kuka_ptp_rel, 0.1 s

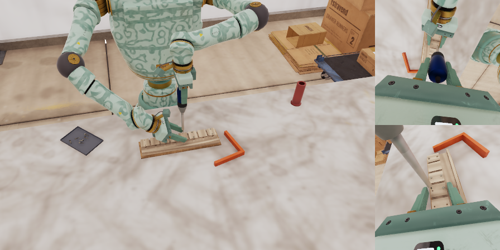R joints 80 24 -117 80 -27 25 -104, 471 16 794, -1 81 -59, 100 1 -1, 47. L joints 102 16 -97 96 125 -100 20, 459 24 976, 0 0 -100, -100 -1 0, 37. Torso joints 317. Base. Camera 1365 -165 1711, -71 16 -69, 22 98 0

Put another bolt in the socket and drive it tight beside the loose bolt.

R: PTP_REL {A1 -0.06, A2 -0.04, A3 0.03, A4 -0.12, A5 -0.01, A6 0.06, A7 -0.06}
L: PTP_REL {A1 -0.02, A2 0.03, A3 0.01, A4 -0.04, A5 0.00, A6 -0.01, A7 -0.06}
L: GRIP(27.0)
